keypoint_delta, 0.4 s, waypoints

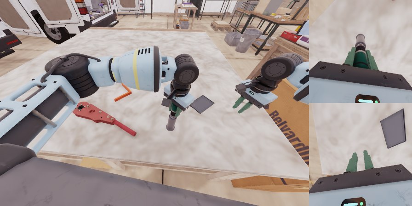R 389 376 293, -1 100 0, -37 0 93, 19. L 90 376 277, 0 100 0, -62 0 78, 30. Base. Head 10 49. Camera 528, 0 76 65, 100 0 0

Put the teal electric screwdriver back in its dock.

R500500500 L500500500485500519515500481 B500500500
